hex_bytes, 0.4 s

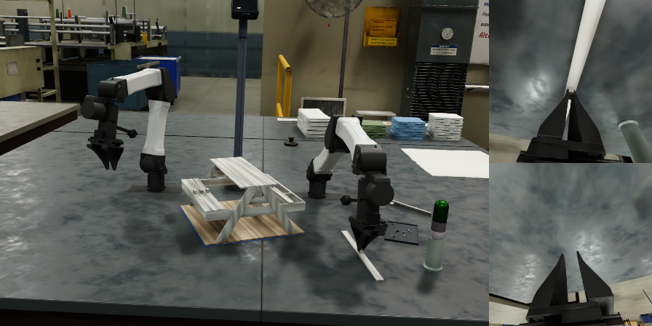R -421 443 1500, -8 97 -24, 96 0 -29, 23. L 335 567 1207, 1 99 -16, 99 0 10, 7. Camera 589, 1 27 96, 100 -3 0

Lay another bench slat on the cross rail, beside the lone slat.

800800800800800800B2585E70665480C891794FFF
